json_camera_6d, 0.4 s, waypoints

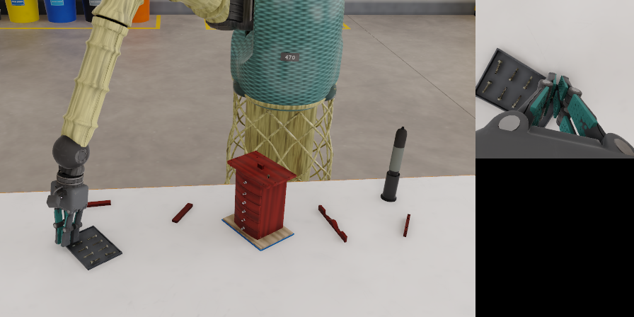R -437 200 1316, -14 94 30, -85 -27 45, 8. Base. Camera 854, 3 -87 -49
{"arm": {"position": [-0.437, 0.200, 1.316], "rotation": [-0.504, 0.195, -0.841, -0.851, -0.275, 0.447], "gripper": 0.008}, "base": [0.000, 0.000, 0.000]}

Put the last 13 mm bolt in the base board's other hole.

{"arm": {"position": [-0.437, 0.204, 1.318], "rotation": [-0.504, 0.195, -0.841, -0.851, -0.275, 0.447], "gripper": 0.009}, "base": [0.000, 0.000, 0.000]}
